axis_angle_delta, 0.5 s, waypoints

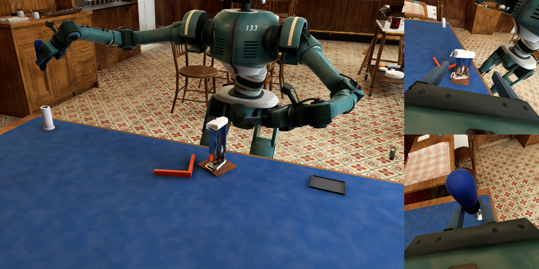R 446 -722 314, 8 -77 -63, -99 -10 -1, 34. L 453 210 251, -38 -86 -34, -91 41 0, 100. Base. Camera 1423 457 670, -81 -37 -44, -42 91 1

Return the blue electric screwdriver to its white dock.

right position: 0.1 -3.6 -7.9; rotation: -0.03 -0.01 -1.00 5.6; gripper: 0.0
left position: 0.0 0.0 0.0; rotation: -0.69 0.62 -0.36 0.1
base: 0.0 0.0 0.0
